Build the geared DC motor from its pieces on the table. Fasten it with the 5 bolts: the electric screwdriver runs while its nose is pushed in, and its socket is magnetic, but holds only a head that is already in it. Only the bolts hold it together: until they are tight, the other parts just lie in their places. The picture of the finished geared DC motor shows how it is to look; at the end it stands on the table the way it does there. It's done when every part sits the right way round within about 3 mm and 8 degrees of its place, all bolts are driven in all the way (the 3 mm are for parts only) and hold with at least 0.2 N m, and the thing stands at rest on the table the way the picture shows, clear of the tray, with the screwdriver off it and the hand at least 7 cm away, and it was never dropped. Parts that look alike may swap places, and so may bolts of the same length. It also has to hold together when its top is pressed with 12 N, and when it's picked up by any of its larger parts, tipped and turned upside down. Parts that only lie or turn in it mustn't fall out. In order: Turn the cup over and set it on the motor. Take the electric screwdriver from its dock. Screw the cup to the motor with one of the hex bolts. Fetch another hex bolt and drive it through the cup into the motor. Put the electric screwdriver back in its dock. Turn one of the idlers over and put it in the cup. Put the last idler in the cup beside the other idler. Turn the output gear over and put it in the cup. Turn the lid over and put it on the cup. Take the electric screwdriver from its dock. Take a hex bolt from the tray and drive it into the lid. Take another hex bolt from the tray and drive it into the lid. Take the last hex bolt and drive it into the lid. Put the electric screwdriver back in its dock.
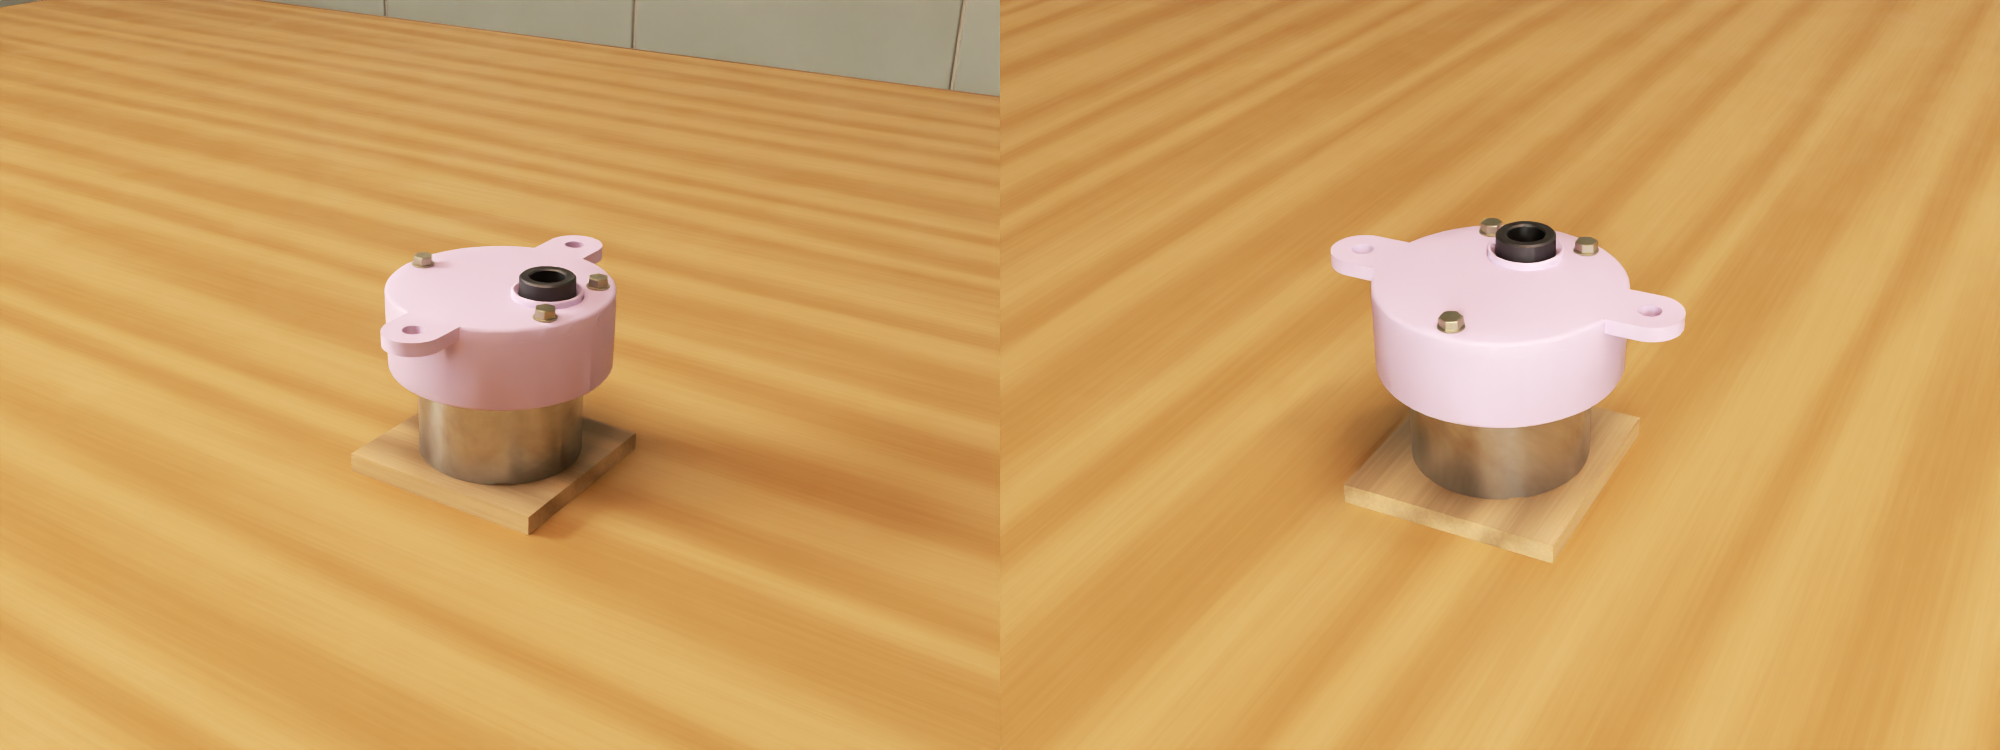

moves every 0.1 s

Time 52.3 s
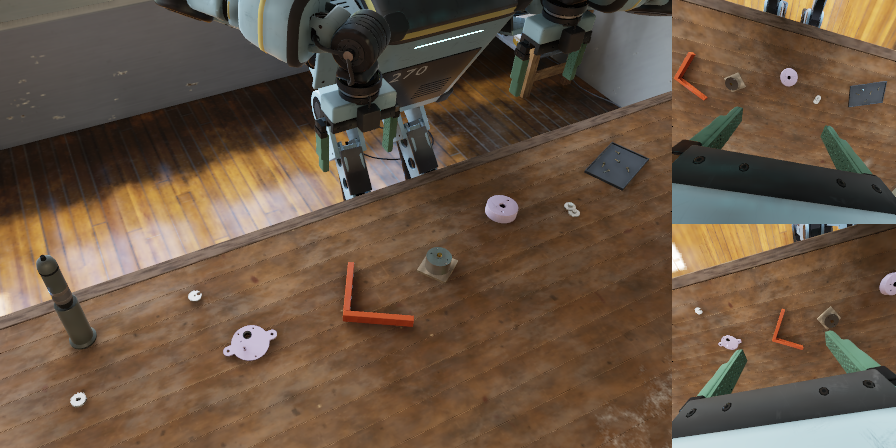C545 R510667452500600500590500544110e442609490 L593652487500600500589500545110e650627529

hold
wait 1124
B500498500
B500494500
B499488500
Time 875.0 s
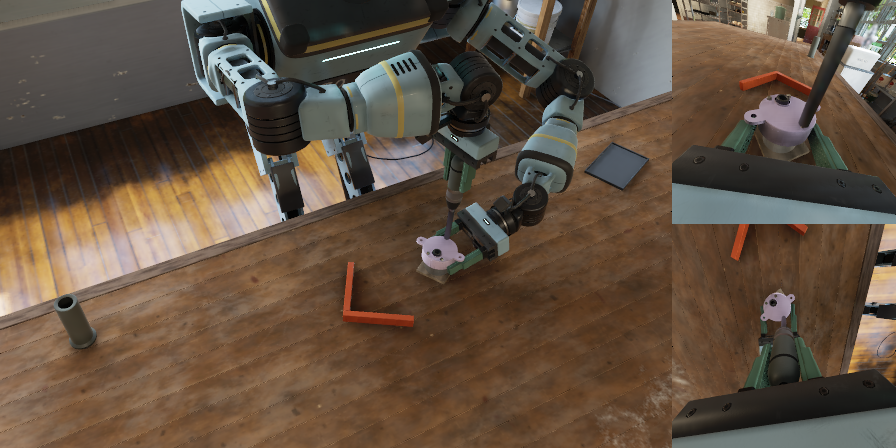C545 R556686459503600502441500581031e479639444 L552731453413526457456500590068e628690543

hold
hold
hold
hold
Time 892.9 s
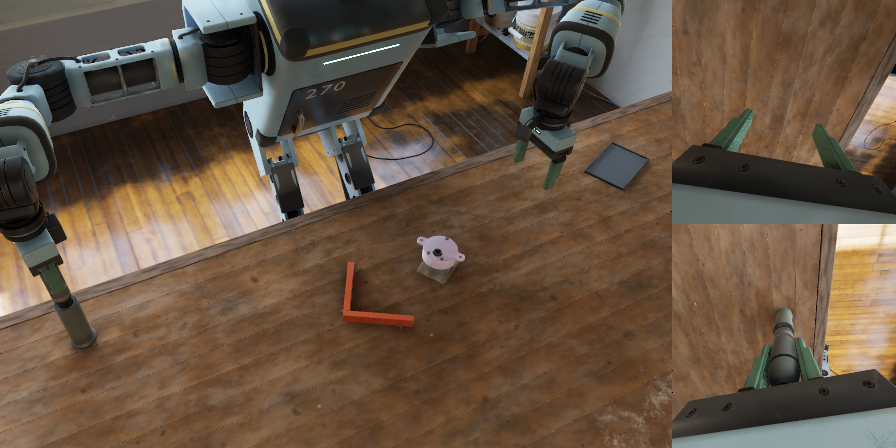C545 R386699410501600501441500580031e370655484 L603709491500600500455500589084e637633557

R500504500
hold
R499500501
hold
hold
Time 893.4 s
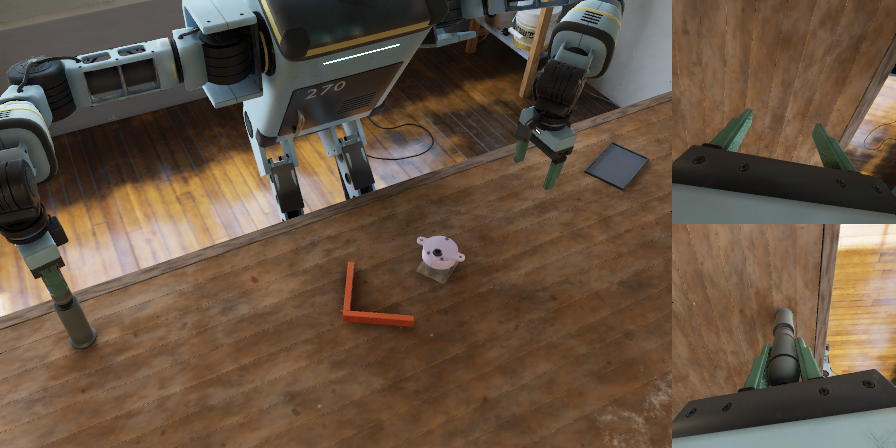C545 R386700410502600500441501580031e370655485 L603709491499600500455500589084e637633557

hold
hold
R499501500501501500519
hold
hold
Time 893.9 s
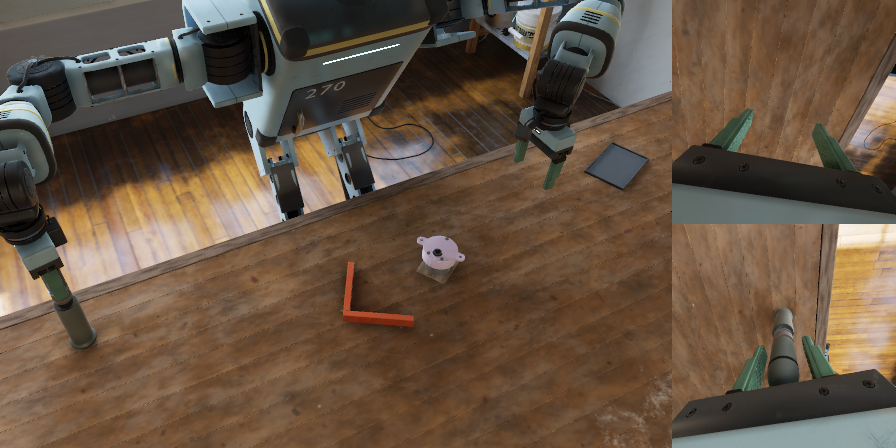C545 R386700410502600501441500581050e370655484 L603709491499600500455500589084e637633557

hold
hold
hold
R500498500
R500492500
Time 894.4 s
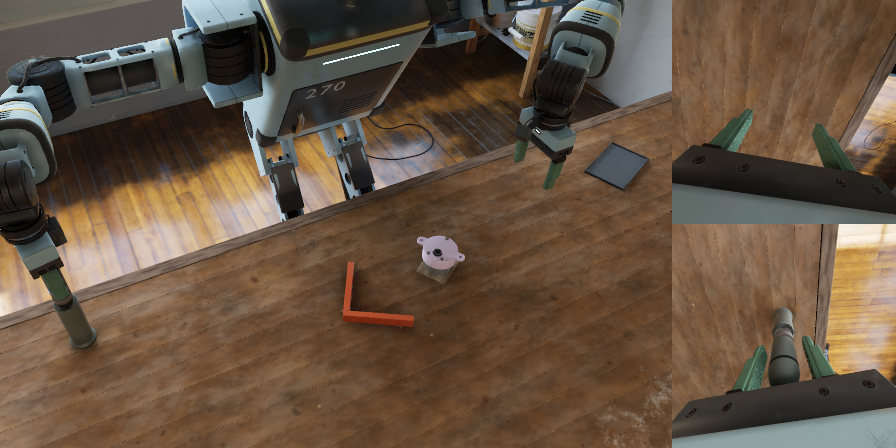C545 R386699410502600501441500581050e370655484 L603709491499600500455500589084e637633557

R500484500
R500474500
R500466500
R500463500
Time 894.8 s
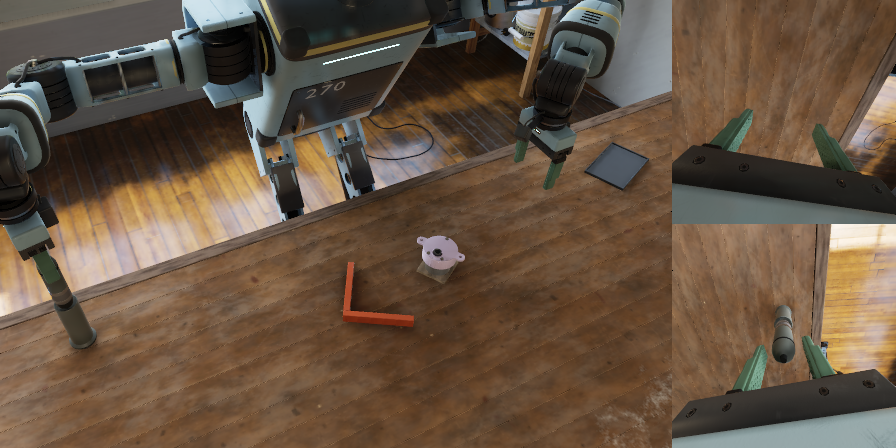C545 R386687410502600501441500581050e371655483 L603709491500600500455500589084e637633557

R500466500
R499476501
R499486501
R500494500
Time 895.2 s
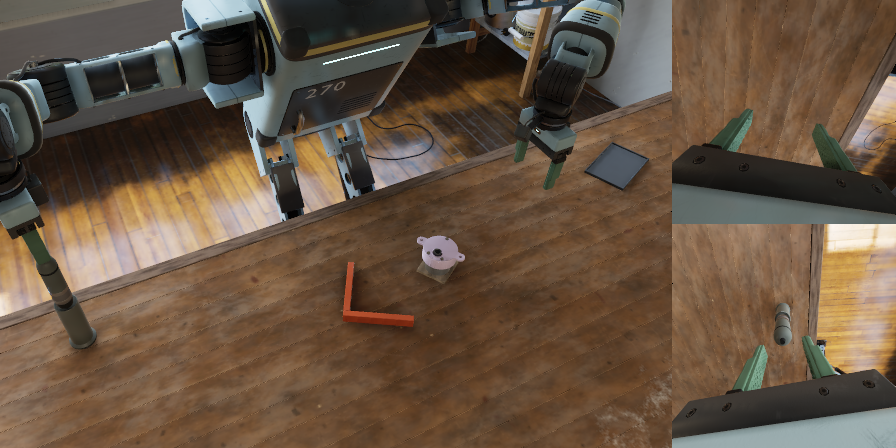C545 R385678410502600501441500581050e373654480 L603709491499600500455500589084e637633557

R500498499
hold
hold
hold
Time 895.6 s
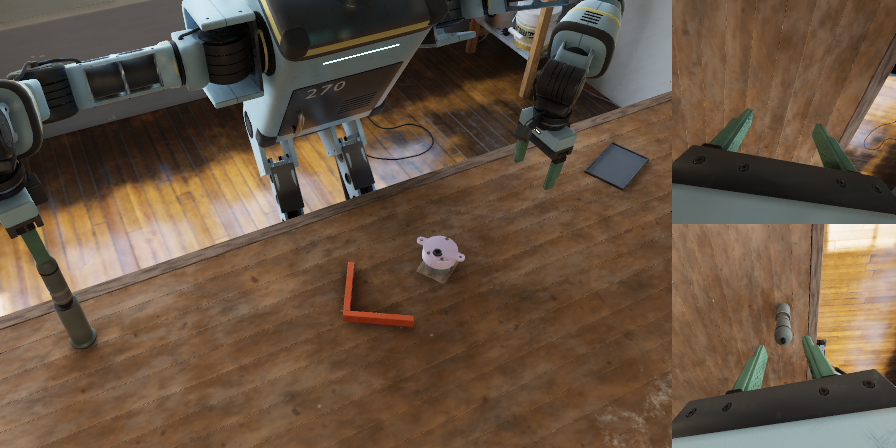C545 R385678410502600501441500581050e373654479 L603709491499600500455500589084e637633557

hold
hold
hold
hold
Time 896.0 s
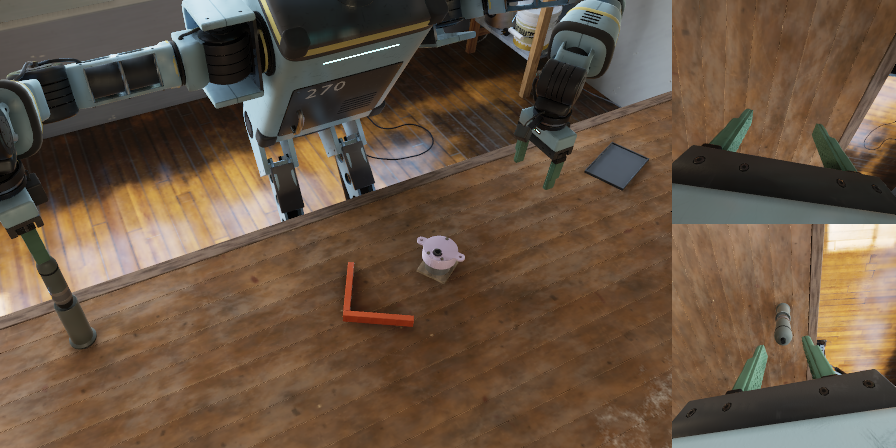C545 R385678410502600501441500581050e373654479 L603709491499600500455500589084e637633557

done
